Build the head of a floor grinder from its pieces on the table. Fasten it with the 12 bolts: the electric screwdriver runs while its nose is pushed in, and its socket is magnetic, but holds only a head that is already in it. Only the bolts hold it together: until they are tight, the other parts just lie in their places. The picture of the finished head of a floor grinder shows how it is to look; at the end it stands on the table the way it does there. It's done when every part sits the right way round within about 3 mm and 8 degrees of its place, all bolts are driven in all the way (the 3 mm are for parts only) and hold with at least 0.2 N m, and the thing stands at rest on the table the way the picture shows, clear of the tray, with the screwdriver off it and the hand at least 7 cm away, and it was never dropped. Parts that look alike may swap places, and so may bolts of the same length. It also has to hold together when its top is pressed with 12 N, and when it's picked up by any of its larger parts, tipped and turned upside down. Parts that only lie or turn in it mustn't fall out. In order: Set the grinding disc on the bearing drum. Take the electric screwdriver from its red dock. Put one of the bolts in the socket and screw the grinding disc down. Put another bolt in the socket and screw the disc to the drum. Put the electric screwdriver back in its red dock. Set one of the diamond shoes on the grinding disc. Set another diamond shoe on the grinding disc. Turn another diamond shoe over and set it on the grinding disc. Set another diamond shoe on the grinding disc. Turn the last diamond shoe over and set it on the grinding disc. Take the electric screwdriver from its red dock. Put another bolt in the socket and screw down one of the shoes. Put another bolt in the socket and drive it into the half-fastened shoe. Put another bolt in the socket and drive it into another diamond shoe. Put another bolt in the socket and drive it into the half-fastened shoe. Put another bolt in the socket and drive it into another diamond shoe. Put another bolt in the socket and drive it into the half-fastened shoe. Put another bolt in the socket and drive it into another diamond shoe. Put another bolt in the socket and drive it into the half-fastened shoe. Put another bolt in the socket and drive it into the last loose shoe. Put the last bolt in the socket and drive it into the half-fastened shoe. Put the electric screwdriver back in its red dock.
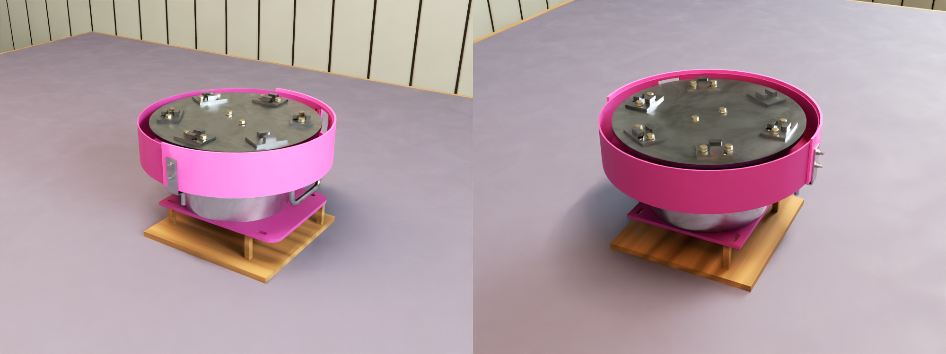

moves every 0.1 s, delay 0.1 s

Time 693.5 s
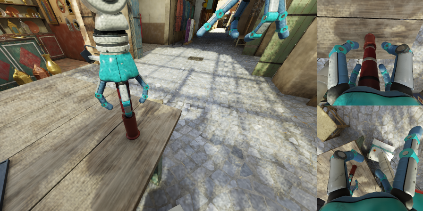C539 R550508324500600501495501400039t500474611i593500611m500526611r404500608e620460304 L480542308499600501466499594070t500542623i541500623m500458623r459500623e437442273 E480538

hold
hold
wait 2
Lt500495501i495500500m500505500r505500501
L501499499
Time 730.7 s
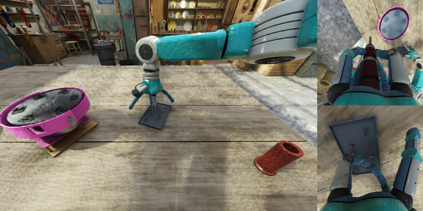C539 R496570339500600500474500597007t500490611i592500612m500510611r410500613e563505313 L413475275500600500466500594023t500519622i520500623m500483622r484500623e380416210 E480538

Lt502475484i464509473m509524485r527510481
Rr499500499 Lt502475484i464509473m509524485r527510481
R500497499i501500499 Lt502475484i464509473m509524485r527510481
R500495500 Lt502475484i464509473m509524485r528510481
R500494501 Lt502475484i464509473m509524485r528510481
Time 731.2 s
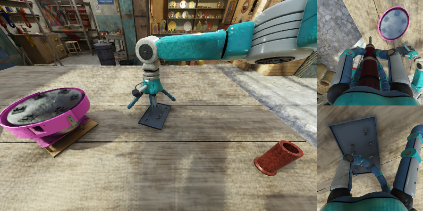C539 R496569339500600500474500597007t500490611i595500609m500510611r404500609e563505313 L413475275500600500466500594023t500519622i520500623m500483622r484500623e380416210 E480538

Lt502475484i464509473m510523485r527510481
R500499500 Lt502475484i464509473m510523485r527510481
R500501500 Lt502475484i464509473m510524485r527510481
R499501500 Lt502475484i464509473m510524485r527510481
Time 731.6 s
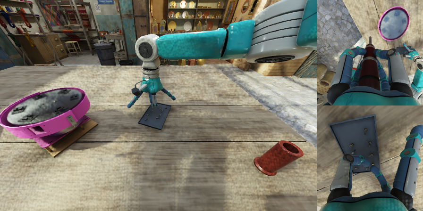C539 R496569340500600500474500597007t500490611i595500610m500510611r404500608e562505313 L413475275500600500466500594023t500519622i520500623m500483622r484500623e380416210 E480538

Lt502475484i464509473m510524485r527510481
R500498499 Lt502475484i464509473m510523485r527510481
R501498499 Lt502475484i464509473m510523485r527510481
Lt502475484i464509473m510523485r527510481
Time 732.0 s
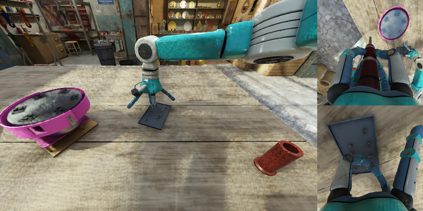C539 R495569340500600500474500597007t500490611i595500610m500510611r404500608e562505313 L413475275500600500466500594023t500519622i520500623m500483622r484500623e380416210 E480538

Lt502475484i464509473m510523485r527510481
Lt502475484i464509473m510523486r527510482
Lt502475484i464509473m510523486r527510482
Lt502475484i464509473m510523486r527510482
Lt502475484i464509473m510523486r527510482
Lt502475484i464509473m510523486r527510482
Lt502475484i464509473m510523486r527510482
Lt502475484i464509473m510523486r527510482
Lt502475484i464509473m510523486r527510482
Lt502475484i464509473m510523486r527510482
